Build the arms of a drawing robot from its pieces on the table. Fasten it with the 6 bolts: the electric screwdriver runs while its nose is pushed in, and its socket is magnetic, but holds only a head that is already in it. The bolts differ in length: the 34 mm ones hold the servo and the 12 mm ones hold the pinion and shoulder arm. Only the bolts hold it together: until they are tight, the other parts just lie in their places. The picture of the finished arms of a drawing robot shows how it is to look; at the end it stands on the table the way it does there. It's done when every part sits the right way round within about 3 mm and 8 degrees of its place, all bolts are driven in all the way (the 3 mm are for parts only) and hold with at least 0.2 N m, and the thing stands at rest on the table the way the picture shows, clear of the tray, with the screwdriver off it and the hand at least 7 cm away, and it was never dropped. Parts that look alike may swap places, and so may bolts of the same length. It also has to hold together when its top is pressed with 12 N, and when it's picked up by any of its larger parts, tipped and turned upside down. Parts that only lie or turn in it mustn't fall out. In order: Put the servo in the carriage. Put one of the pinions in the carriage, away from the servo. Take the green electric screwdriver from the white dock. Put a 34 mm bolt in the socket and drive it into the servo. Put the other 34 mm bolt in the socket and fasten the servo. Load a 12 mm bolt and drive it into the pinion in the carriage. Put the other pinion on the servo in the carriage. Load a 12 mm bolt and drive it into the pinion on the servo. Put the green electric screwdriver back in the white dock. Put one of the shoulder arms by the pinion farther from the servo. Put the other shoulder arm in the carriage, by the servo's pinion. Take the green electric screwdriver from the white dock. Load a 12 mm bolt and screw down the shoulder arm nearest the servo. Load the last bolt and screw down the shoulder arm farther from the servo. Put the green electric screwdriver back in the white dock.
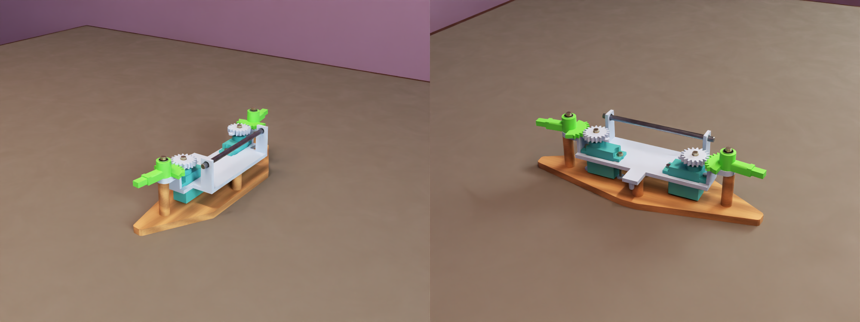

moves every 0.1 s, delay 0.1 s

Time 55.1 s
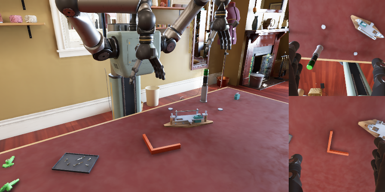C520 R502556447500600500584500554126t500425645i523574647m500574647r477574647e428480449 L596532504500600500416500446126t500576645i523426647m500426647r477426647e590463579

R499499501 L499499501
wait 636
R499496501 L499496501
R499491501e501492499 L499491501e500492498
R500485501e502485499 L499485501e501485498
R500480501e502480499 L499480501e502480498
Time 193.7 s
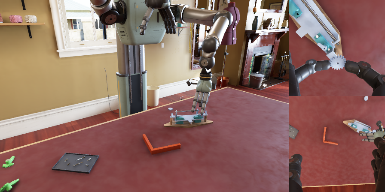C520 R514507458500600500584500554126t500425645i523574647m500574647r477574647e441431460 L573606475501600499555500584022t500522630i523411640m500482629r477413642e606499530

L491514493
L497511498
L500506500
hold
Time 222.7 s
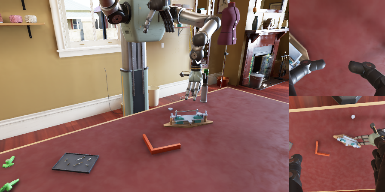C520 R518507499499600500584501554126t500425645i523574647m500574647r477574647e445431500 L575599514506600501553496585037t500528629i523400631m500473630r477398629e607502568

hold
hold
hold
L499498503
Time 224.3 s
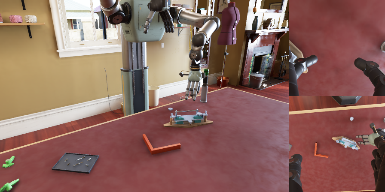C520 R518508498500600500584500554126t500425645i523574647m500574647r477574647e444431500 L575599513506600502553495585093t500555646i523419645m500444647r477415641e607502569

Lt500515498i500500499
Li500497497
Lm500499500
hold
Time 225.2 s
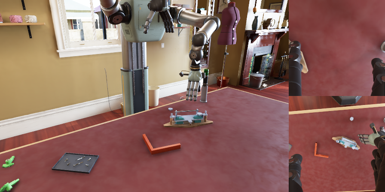C520 R518508498500600500584500554126t500425645i523574647m500574647r477574647e444431500 L575598514506600502555495583126t500574646i523429648m500427647r477428647e608501569

L507481509500514501500t500480505i500509501m500510503r500510503e510473502
L509473513501520501500t500476505i500511502m500512503r500512503e514461505
Re502501499 L512468518501524501500t500471503i500514502m500514503r500514503e515454509
L513466521502527501500t500478501i500510502m500511502r500511502e515457513
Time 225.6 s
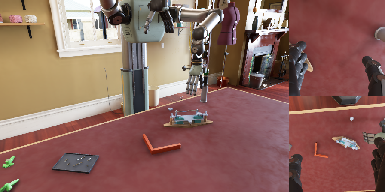C520 R518508498499600500584500554126t500425645i523574647m500574647r477574647e444432501 L578589519505600501575495566094t500551651i523440650m500440650r477440650e614486572

L513467519502527502500t500484499i500508501m500509501r500509501e512458514
L512473520502528502500t500490498i500506500m500506500r500506500
L512473518501528501500t500492497i500507499m500506499r500506499e512472519
L512477519501528501500t500493495i500507498m500507498r500507498
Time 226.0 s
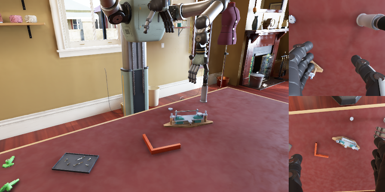C520 R518508498500600500584500554126t500425645i523574647m500574647r477574647e444432500 L584576526504600501596496529067t500535650i523450651m500450651r477450651e619471579

L512478519501528501500t500489494i500514497m500514497r500514497
L512479518501528501500t500510496i500506496m500507496r500507496
L511482518501527501500
L512484518501528501500t500506499i500505498m500505498r500505498e508484519
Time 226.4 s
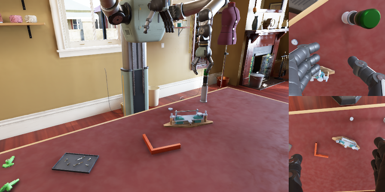C520 R518507498500600500584500554126t500425645i523574647m500574647r477574647e444432500 L589567534502600500599498488058t500536645i523460647m500460647r477460647e624463589

L513486518501529501500t500502500i500503500m500503500r500503500
L513487519501529501500t500498500i500501500m500501500r500501500
L514490521501530501500i500502500m500502500r500502500
L514492520500531501500t500496499
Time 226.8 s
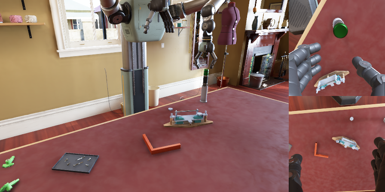C520 R518508498500600500584500554126t500425645i523574647m500574647r477574647e444431500 L596562543501600500581499441056t500537645i523463646m500464647r477464646e629458599

L513495519500529501500t500492499i500505500m500505500r500504500
L511498518500526501500t500500499i500501500m500501500r500501500e505496518
L508500513500520501500t500502500
L504501508500512500500
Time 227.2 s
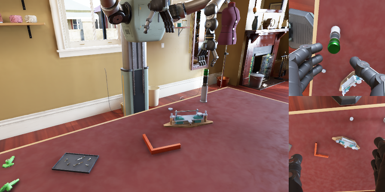C520 R518508498500600500584500554126t500425645i523574647m500574647r477574647e444431500 L601561549500600500558500419051t500535644i523465646m500466647r477465646e631456607

L501501504500506500500
hold
hold
L499499501
hold
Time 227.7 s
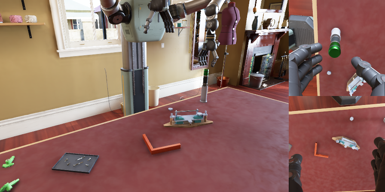C520 R518508498500600500584500554126t500425645i523574647m500574647r477574647e444431500 L601561549499600500554500416053t500536645i523465646m500465647r477465646e632456608

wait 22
L499502501
L499506500t500500501i500501500m500501500
L499512499t500498500r500501500
L498518499t500494500i500503500m500503500r500503500
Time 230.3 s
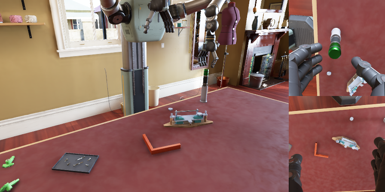C520 R518507498500600500584500554126t500425645i523574647m500574647r477574647e444431500 L601564549499600500554500416052t500536645i523465646m500466647r477465646e632458607

L498524500t500490498i500505499m500505499r500505499
L499528500t500487497i500507499m500507499r500507499
L499530501t500502500i500501500m500501500r500501500
L499531501t500505501i500499501e502525491
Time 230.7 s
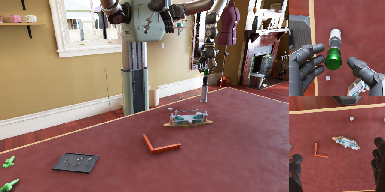C520 R518508498500600500584500554126t500425645i523574647m500574647r477574647e444431500 L601576549499600500554501416038t500527643i523471646m500471646r477471646e632465603

L499530501
L500528501
L499522501e500519495
Re502502501 L499514501
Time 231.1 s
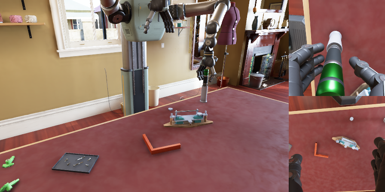C520 R518508498500600500584500554126t500425645i523574647m500574647r477574647e444431500 L601588549499600500554501416045t500532644i523469647m500469646r477469646e633475601

L499507501
hold
hold
hold
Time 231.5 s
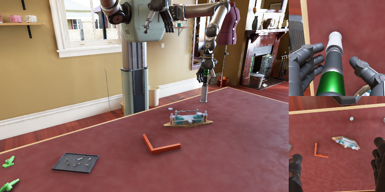C520 R518507498500600500584500554126t500425645i523574647m500574647r477574647e444431500 L601590549499600500554500416045t500532644i523469647m500469646r477469646e633477601

hold
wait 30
L500500501t500499501i500501500m500501501r500500501
L500502502t500498500i500502500m500501500r500501500
L499504502t500493499i500504500m500503500r500503500
